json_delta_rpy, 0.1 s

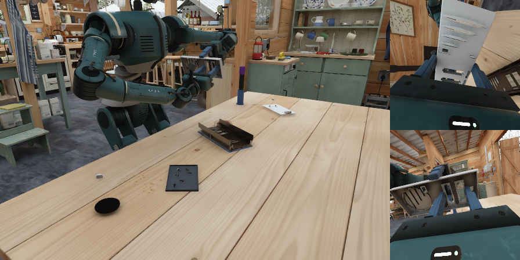R 402 -1 292, 0 93 37, 100 -1 0, 47. L 369 12 298, 0 -93 -37, 0 37 -93, 81. Base. Camera 933 -906 436, -52 78 -36, 83 55 0

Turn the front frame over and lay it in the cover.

{"right": {"grip": 0.34}, "left": {"grip": 0.89}}
